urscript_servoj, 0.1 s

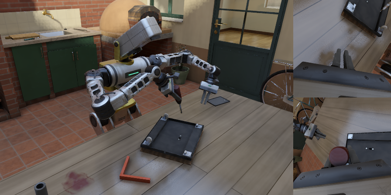R joints 85 27 -67 116 -100 68 -129, 401 62 238, 26 65 -71, 67 -65 -36, 35. L joints 54 89 -58 104 -62 73 -42, 378 351 95, 10 -53 -84, -80 -54 25, 11. Torso joints 305. Base. Camera 1088 -810 748, -66 62 -43, 68 73 1
servoj([1.4877, 0.4755, -1.1682, 2.0278, -1.7488, 1.1948, -2.2440]) # right
rq_move(174) # right
servoj([0.9416, 1.5459, -1.0194, 1.8212, -1.0767, 1.2699, -0.7415]) # left
rq_move(230) # left
set_torso([0.305])
set_base([0.000, 0.000, 0.0000])

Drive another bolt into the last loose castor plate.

servoj([1.5146, 0.6036, -1.1443, 2.0943, -1.6470, 1.2825, -2.3618]) # right
rq_move(197) # right
servoj([0.9357, 1.5515, -1.0105, 1.7064, -1.1474, 1.3600, -0.5829]) # left
rq_move(224) # left
set_base([0.000, 0.000, -0.0003])
